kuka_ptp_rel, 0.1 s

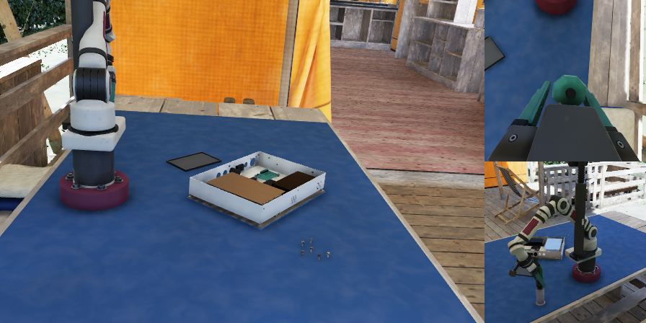R joints -98 42 83 -25 96 158, -64 357 134, 1 -44 -90, -100 -1 -1, 60. Camera 283 -1167 557, 7 93 -35, 100 -5 8

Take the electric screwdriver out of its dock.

PTP_REL {A1 0.03, A2 -0.12, A3 0.44, A4 0.17, A5 -0.42, A6 0.14}
